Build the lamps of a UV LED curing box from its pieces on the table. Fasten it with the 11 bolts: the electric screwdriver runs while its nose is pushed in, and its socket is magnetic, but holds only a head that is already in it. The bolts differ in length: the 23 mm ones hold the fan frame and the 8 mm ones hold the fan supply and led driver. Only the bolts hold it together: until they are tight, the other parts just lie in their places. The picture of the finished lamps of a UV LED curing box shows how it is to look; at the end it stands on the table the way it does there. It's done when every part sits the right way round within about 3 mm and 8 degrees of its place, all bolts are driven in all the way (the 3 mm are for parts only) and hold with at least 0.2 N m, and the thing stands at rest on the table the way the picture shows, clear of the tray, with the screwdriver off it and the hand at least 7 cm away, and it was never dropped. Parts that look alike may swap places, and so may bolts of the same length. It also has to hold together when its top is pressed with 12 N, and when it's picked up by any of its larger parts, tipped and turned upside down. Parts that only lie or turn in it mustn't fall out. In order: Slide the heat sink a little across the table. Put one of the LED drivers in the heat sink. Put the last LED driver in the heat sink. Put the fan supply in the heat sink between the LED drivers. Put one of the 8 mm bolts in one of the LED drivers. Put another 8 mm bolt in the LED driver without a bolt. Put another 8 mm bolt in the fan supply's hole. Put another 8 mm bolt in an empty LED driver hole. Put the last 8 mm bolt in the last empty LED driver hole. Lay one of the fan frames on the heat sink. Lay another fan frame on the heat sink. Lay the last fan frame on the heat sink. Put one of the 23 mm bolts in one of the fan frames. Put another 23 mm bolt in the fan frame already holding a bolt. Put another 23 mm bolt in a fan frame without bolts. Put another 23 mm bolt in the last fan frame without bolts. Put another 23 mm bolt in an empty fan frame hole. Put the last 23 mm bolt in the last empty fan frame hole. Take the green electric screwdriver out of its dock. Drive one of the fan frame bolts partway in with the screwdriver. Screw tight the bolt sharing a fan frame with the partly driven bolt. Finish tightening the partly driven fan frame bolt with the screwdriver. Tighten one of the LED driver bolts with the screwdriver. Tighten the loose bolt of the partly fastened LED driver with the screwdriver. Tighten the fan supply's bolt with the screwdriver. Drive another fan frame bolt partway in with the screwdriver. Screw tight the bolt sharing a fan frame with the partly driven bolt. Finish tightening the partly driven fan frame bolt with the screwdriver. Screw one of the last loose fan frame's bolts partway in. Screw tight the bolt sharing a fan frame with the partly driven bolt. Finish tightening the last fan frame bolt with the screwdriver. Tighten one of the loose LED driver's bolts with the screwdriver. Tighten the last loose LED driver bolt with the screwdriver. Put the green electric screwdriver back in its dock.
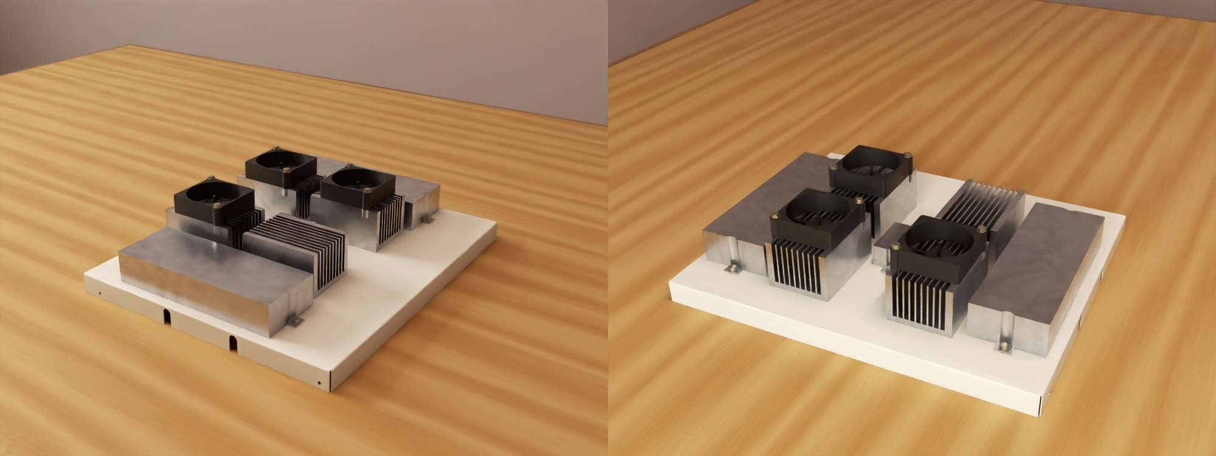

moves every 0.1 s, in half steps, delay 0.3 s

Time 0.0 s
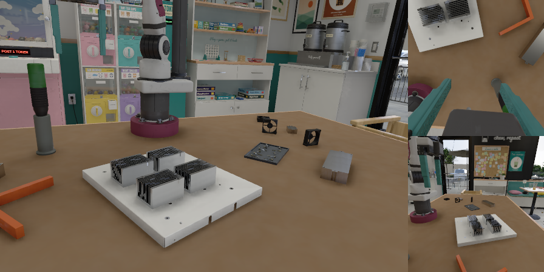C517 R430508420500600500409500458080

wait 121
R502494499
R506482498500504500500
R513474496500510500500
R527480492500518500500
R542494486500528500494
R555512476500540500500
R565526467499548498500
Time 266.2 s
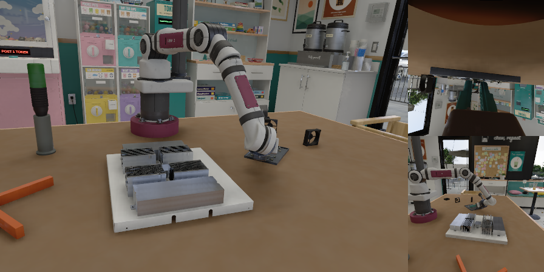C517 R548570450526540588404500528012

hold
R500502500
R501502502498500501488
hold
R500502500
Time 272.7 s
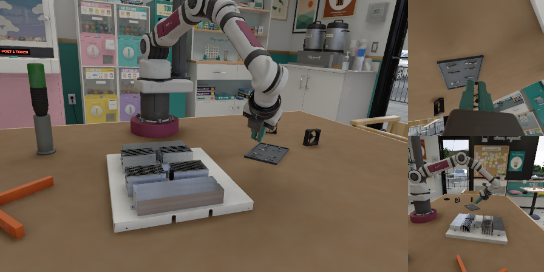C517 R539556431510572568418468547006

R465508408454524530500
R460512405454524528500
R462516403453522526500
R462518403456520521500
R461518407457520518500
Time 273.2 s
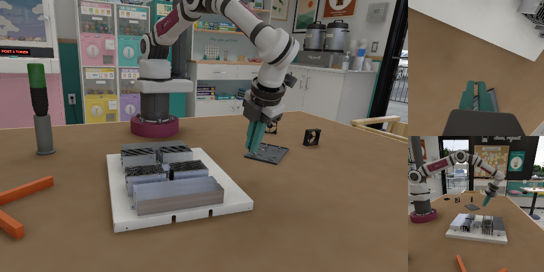C517 R531557409496592538442467574006

R462518417461518515500
R465518429466512514500
R466520445476508509500
R469524463485504504500
R474524481492502502500
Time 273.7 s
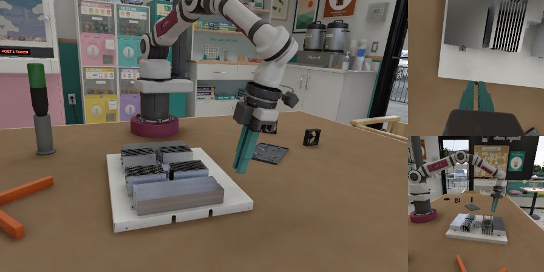C517 R521562386482598506462488592006

R483518490
R491510496
hold
hold
R500500500
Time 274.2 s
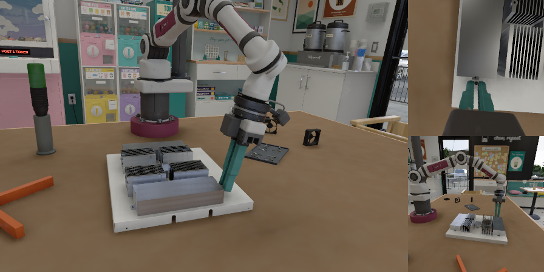C517 R514567377478597495466497594006

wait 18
R499500498
R498502499
R497502497
R498502499
R498504501
hold
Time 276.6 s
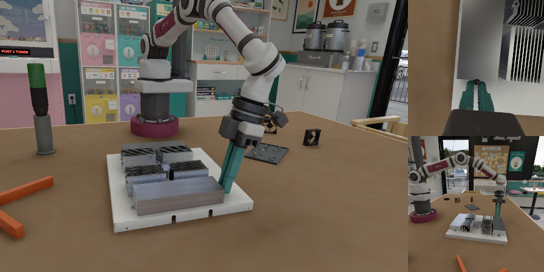C517 R514568377478597495466497594006

R500502500
hold
R502502499
hold
R500502500
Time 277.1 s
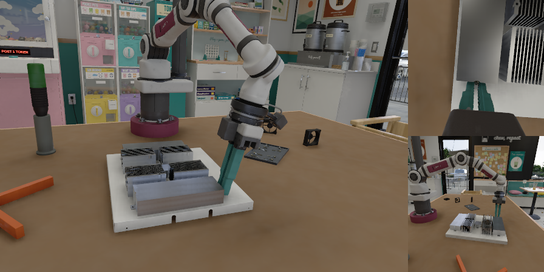C517 R513568377478597495466498594006

hold
R500502500
R500502500
R500504500
hold
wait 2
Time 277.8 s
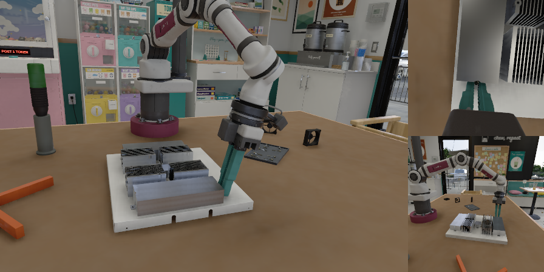C517 R513569377478597495466498594006

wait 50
R500500500500500500514
R500500500500500500506
hold
hold
R500498500
R505486505
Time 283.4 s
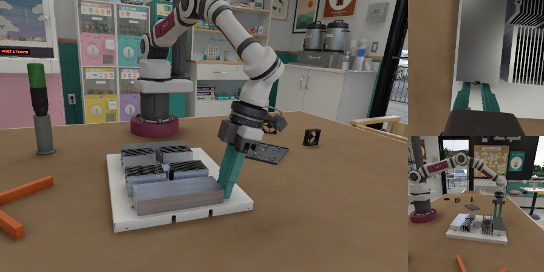C517 R513569377478597495466498594015

R513472509
R525462522498504499500
R534458540497508497500
R542460561496512495500
R549464577496514493500
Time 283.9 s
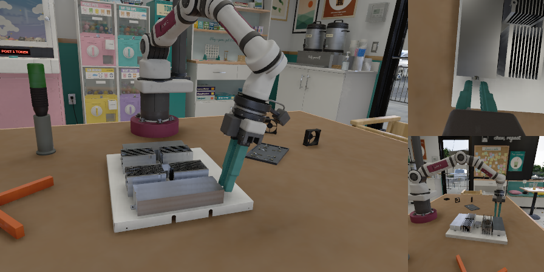C517 R515566378478597494466498594012

R551472590498518492500
R548480596497520490500
R547486599499522490500
R548488601499522490500
R546492603501524489500
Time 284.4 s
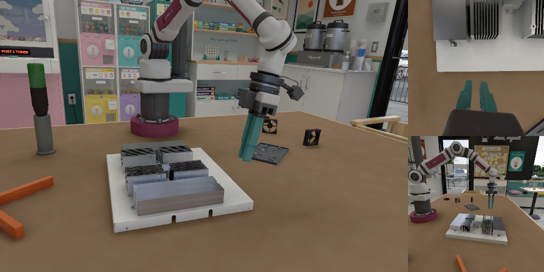C517 R527557396483598492478504597012

R543496606501526487500
R541498607502526487500
R539500607505528488500
R539506605507530490500
R538514604507530490500
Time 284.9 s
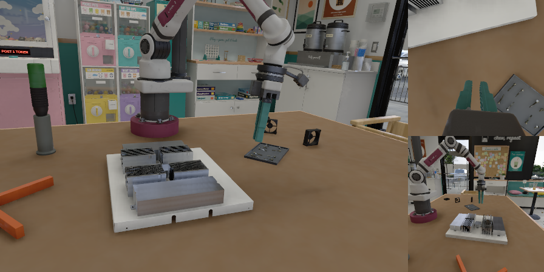C517 R540554425492599493501507600012

R537522600509528489500
R535528594510528491500
R531536580509526493500
R527544565509520495500
R518544543508514498500
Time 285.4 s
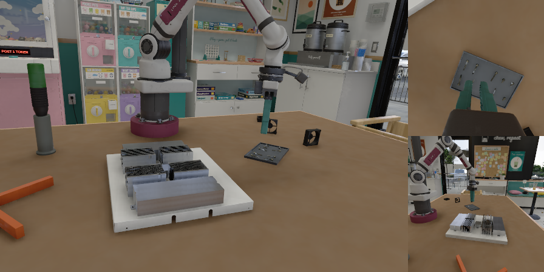C517 R549557448499600498524502597012

R511542524
R505532509501504498500
R502522501501502498500
R500512500
hold
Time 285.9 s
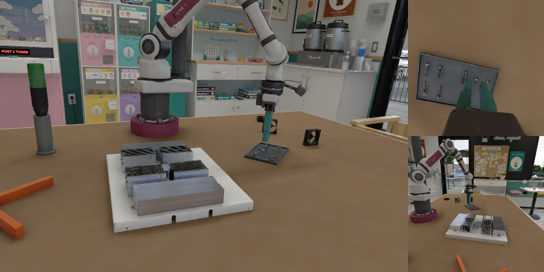C517 R554568460501600503537497593012

hold
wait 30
R498502501500502500500
R496504501
R498506501500502500500
R500508500
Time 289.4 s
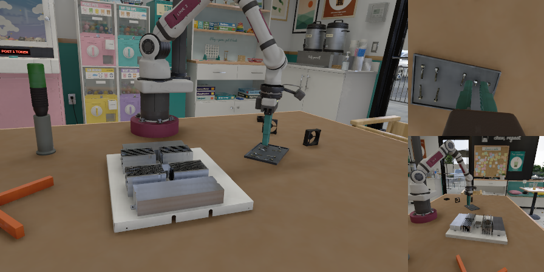C517 R554570460502600503537496593012

R500508500
R500508500
R500508500
R502506499
R502504499
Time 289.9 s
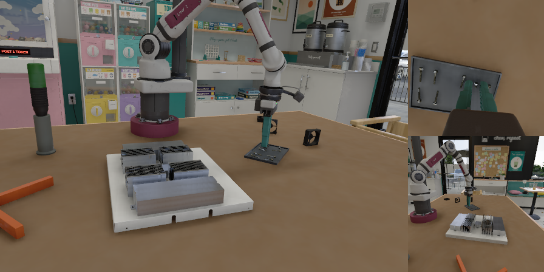C517 R554571460502600503539496592012

R500504500
hold
R500502500
hold
R500500500500500500488
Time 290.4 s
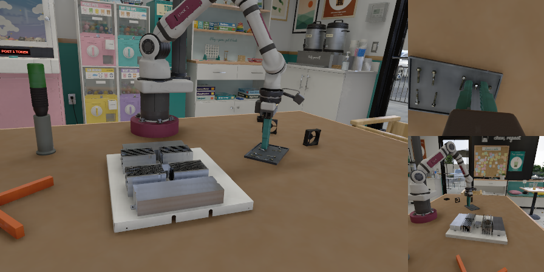C517 R554573460502600503539496592012

hold
hold
hold
hold
hold
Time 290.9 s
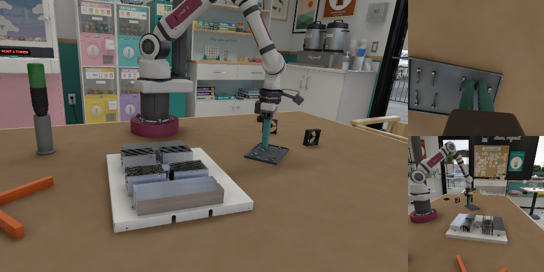C517 R554573460502600503539496592006

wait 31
R499488498500498500500
R498472499498494501500
R496466495498478501500
R495470491500460500500
R491478484501440502500
R488484479501424502500
R487492475500416500500
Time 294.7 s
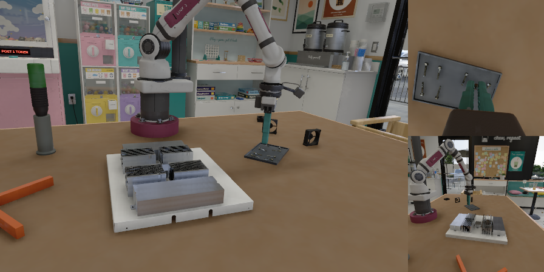C517 R553568459502600502528497596006

R485498475500416500500
R485506477501422502500
R488512481501432502500
R491520484500444500500
R492526488500456500500
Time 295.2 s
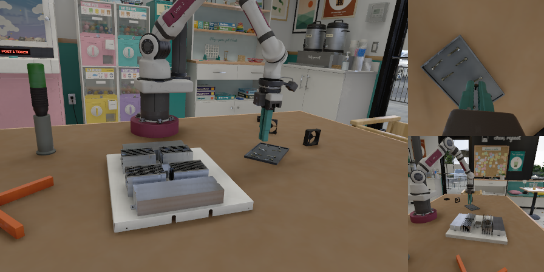C517 R549565454500600503461497592006

R492526494500474500500
R496522499500490500500
R498516501
R501510502
R502504499
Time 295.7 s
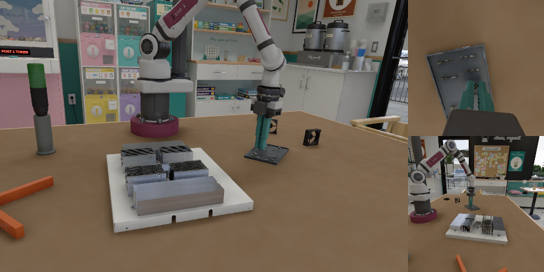C517 R547571451498600503429496570006

R500504500
hold
R498502499
R499502498
hold
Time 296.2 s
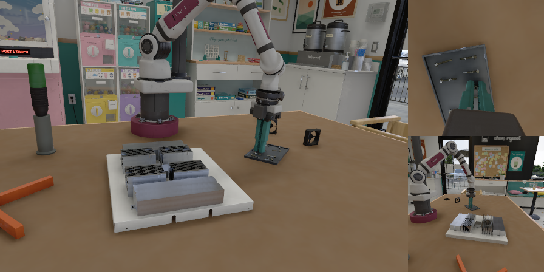C517 R547573451498600503429496570006

hold
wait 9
R500500500500500500515
R500500500500500500506
hold
hold
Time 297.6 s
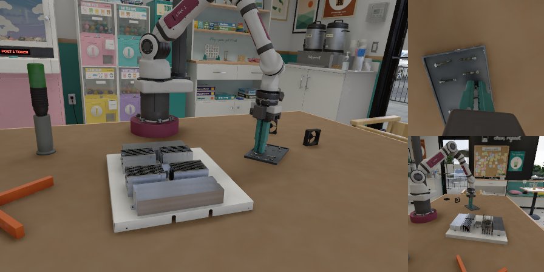C517 R547573451498600503429496570006

R500496500
R501484502501500498500
R501474502507500494500
R501476502515500485500
R501482504523500479500
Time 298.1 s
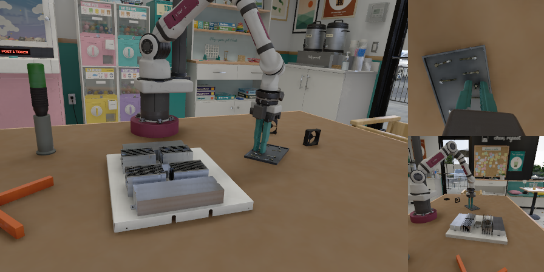C517 R547573451498600503429496570012

R503488503532500472500
R505490503536500467500
R502490501537502462500
R501490502538502460500
R502492501542502457500
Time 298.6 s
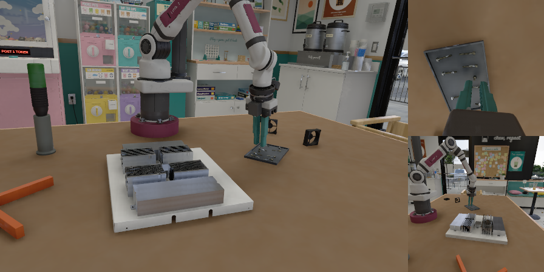C517 R547567452518595525428496570012

R504492499541500455500
R502492499540500457500
R502494499537502460500
R499498498532502466500
R498502499525502470500
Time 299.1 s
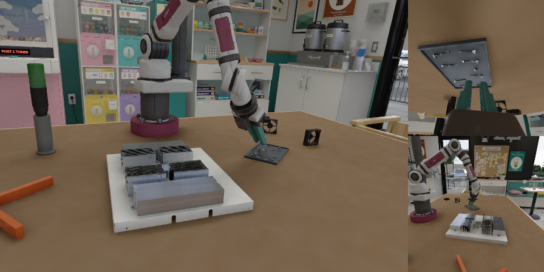C517 R547565452547572551428497569012

R498508501519502478500
R500514500514502484500
R500518500
R501518502
hold
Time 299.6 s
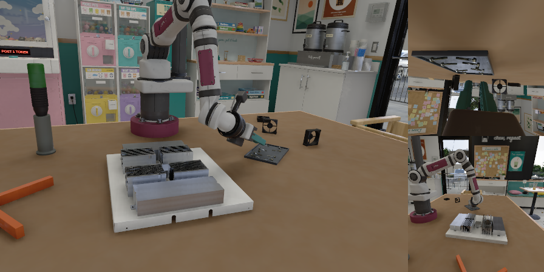C517 R546565452563543564429500570012

R500504500
hold
hold
hold
hold
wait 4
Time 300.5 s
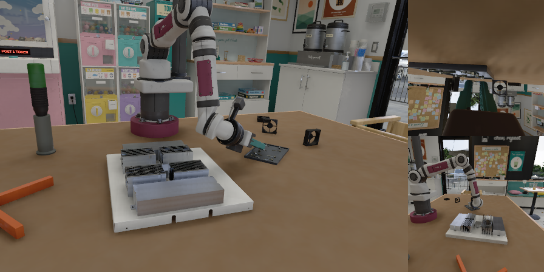C517 R547568452564541565429500570012

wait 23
R502502499502504499500
R502504499
R502506499500504500500
R500508500
R500508500
R500508500
R500508500
R501506502
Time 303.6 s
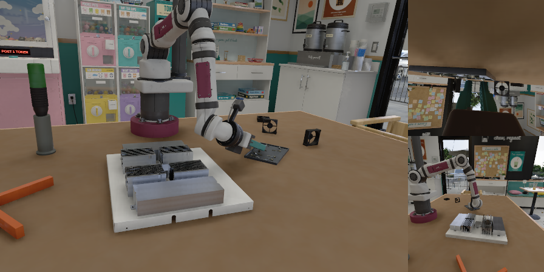C517 R547569452566540563431500572012

R500504500
R500504500
hold
hold
R501502502500500500488
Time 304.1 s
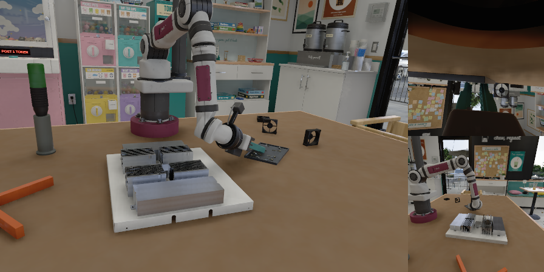C517 R547571452566540563431500572012

hold
hold
R498502501
hold
hold
hold
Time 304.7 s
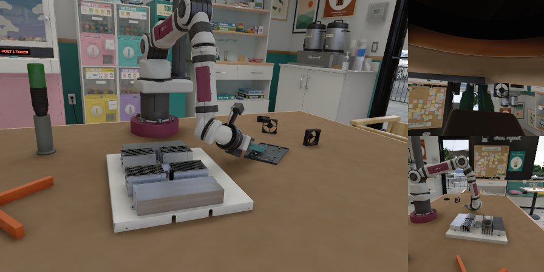C517 R547571452566540564431500572006

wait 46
R498494501
R497478497498498501500
R491462490494494502500
R481452478486486502500
R471452465479476498500
R458458449470464496500
R449466440467454493500
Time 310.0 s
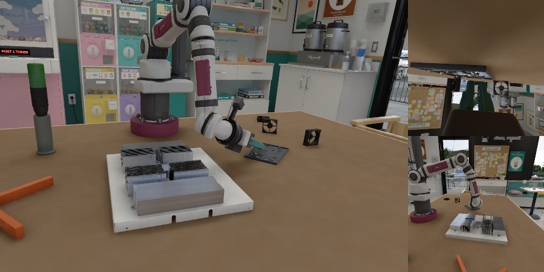C517 R546567451565542564430501571006

R445472432467450487500
R441478434470450482500
R435482433471448477500
R431486434472448475500
R430488437473448470500
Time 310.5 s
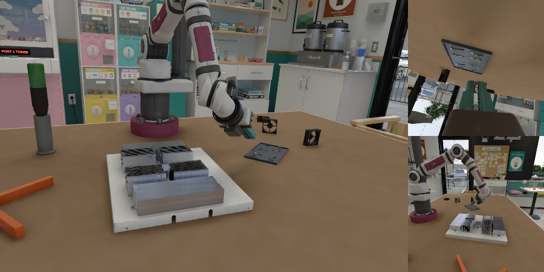C517 R535557438547556569412521543006

R430490439474450466500
R431494441473450462500
R431498441472450460500
R430500443469452459500
R428502446468452459500
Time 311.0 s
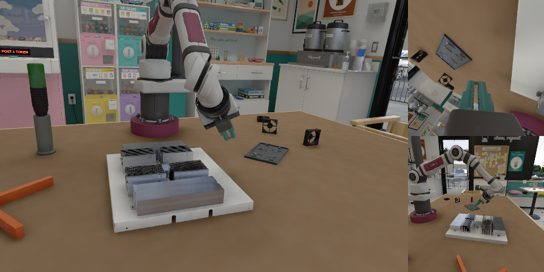C517 R517553421530564570412548494006

R426504451464452460500
R426506453460452463500
R427506454457454465500
R432508459456454469500
R433512463455454473500
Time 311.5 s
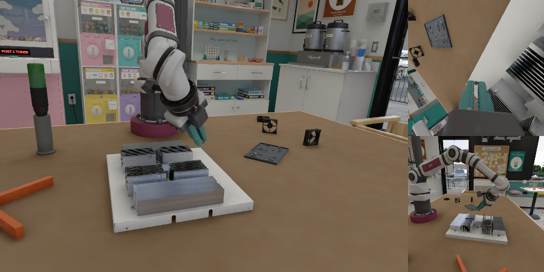C517 R498553406526573563446566447006

R434516465452452476500
R437518468449452481500
R442518473451456487500
R450520479455460494500
R461522486460466499500
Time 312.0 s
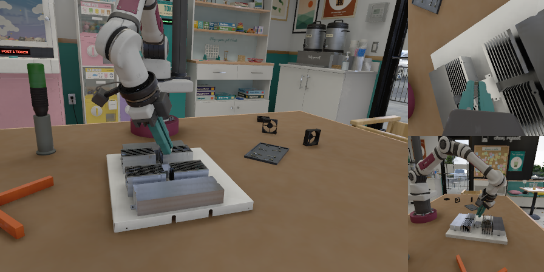C517 R481556395527587542493546411006

R473526491465472502500
R487526498473478501500
R501528502482484501500
R510524505490492501500
R512518505
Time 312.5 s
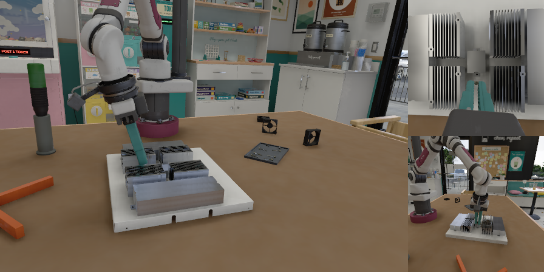C517 R469562390522596515527509404006

R509510504
R505506503
hold
hold
hold
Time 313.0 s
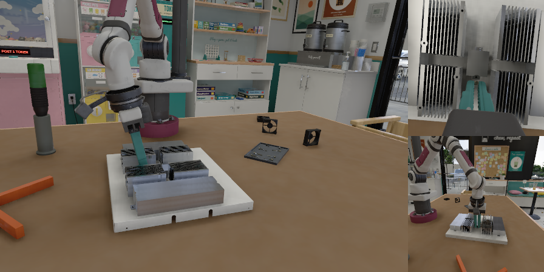C517 R471567391521597508534501406006

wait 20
R502504501
R504506501
R504506501
hold
R502502501
R502502501
